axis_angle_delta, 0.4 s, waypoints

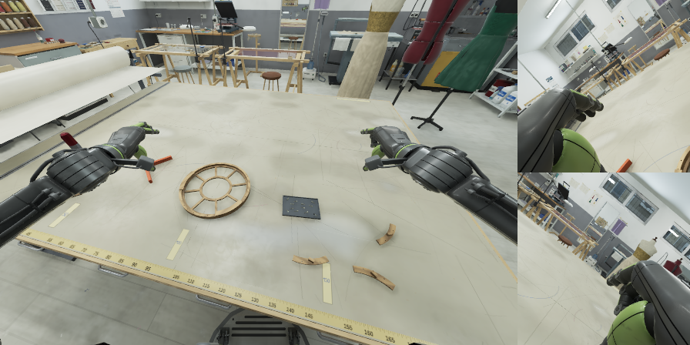R 529 -329 1036, 57 -3 -82, 82 -4 57, 71, tips 15 -12 123, 16 105 124, 6 43 75, -10 40 66, -22 39 60. L 527 326 1036, 57 3 -82, -82 -5 -58, 96, tips 15 12 123, 21 -106 124, 4 -106 125, -13 -107 122, -28 -104 102. Base. Head 0 45. Camera 103 0 1363, 71 0 -71, 0 -100 0

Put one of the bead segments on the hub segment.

right position: -2.6 -2.7 -4.2; rotation: -0.01 0.96 0.29 8.0; gripper: 4.2; thumb: 0.0 2.0 0.1; index: 0.0 -2.2 0.1; middle: 0.0 0.0 0.0; ring: 0.0 0.0 0.0; little: 0.0 0.0 0.1
left thumb: 0.0 0.0 0.0
